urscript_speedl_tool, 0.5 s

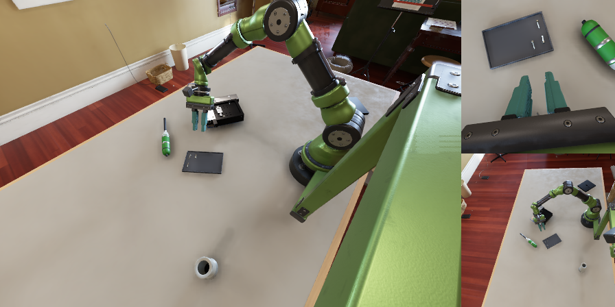R -124 464 468, -11 83 -55, -98 -1 18, 24. Camera 537, 0 81 59, 100 0 0

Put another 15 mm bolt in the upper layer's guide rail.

speedl(in_tool([0.079, 0.031, 0.088, 0.00, 0.66, 0.01]), a=5)
rq_move(190)
